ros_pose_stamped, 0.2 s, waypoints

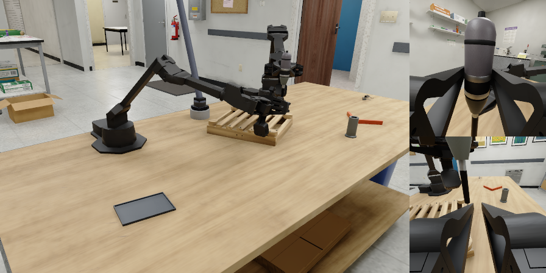R 503 -15 188, -15 97 -17, 99 16 2, 12. L 477 26 302, 65 -75 13, -76 -65 1, 35. Camera 1199 -961 512, -71 59 -37, 64 77 0
right_pose: {position: {x: 0.5029, y: -0.0151, z: 0.1882}, orientation: {x: -0.490, y: -0.587, z: -0.425, w: 0.485}}
right_gripper: {position: 0.0117}
left_pose: {position: {x: 0.4772, y: 0.0263, z: 0.3019}, orientation: {x: 0.600, y: -0.271, z: 0.682, w: 0.318}}
left_gripper: {position: 0.0346}

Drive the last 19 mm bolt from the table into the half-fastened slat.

right_pose: {position: {x: 0.4788, y: -0.0600, z: 0.1682}, orientation: {x: -0.531, y: -0.647, z: -0.372, w: 0.400}}
left_pose: {position: {x: 0.4031, y: -0.0162, z: 0.2819}, orientation: {x: 0.590, y: -0.288, z: 0.673, w: 0.340}}
left_gripper: {position: 0.0252}
